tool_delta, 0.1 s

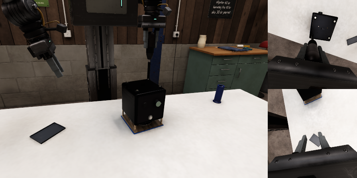R -271 172 546, 30 94 16, 33 5 -94, 40. L 76 92 710, 0 100 -1, -93 0 -37, 35. Base. Camera 447, 1 40 92, 100 -2 0

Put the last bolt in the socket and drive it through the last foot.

R500500500 L500500502500500500465 B500500500
